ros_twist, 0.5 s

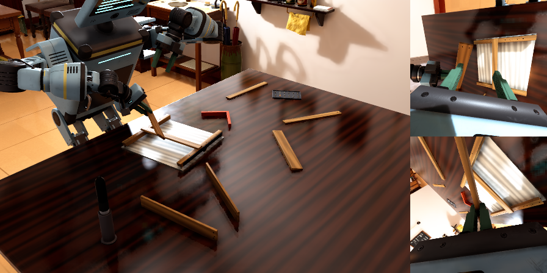R 506 -116 214, 12 68 -73, -46 -61 -65, 7. L 407 53 320, -9 -49 -87, 15 86 -50, 64. Base. Camera 1613 -1016 920, -58 64 -50, 74 67 0

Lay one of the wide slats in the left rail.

right_twist: {linear: {x: -0.024, y: 0.145, z: 0.058}, angular: {x: 0.32, y: -0.44, z: 0.32}}
right_gripper: {position: 0.005}
left_twist: {linear: {x: 0.000, y: 0.000, z: 0.000}, angular: {x: 0.00, y: 0.00, z: 0.00}}
left_gripper: {position: 0.064}
cmd_vel: {linear: {x: 0.000, y: 0.000}, angular: {z: 0.000}}
